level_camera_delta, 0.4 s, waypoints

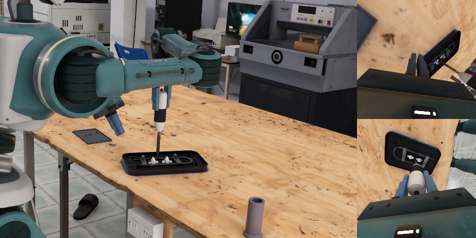R -30 388 1461, 0 100 1, -67 1 -74, 37. L -170 524 1586, 50 85 -15, 76 -51 -39, 6. Base. Camera 592, 2 28 96, 100 -6 0

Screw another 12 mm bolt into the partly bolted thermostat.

R500506500500500500463 L440497585480450539502 B500500500
